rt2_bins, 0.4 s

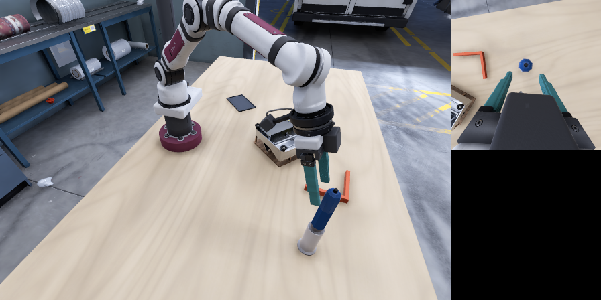R 495 -313 231, 34 -11 -94, -28 -96 1, 58. Camera 400 -648 591, -23 71 -66, 95 30 0

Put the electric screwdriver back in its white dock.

0 122 130 157 128 128 128 70
